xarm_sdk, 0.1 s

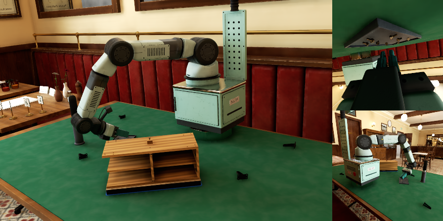R 288 -267 41, -87 11 -48, -13 -99 0, 10. Camera 1178 846 573, -69 -66 -30, -67 74 -8
arm.set_servo_cartesian([288.2, -266.6, 41.4, 179.8, 61.0, -7.4])
arm.set_gripper_position(94)

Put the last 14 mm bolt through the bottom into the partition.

arm.set_servo_cartesian([286.8, -268.5, 37.4, 179.8, 61.0, -9.9])
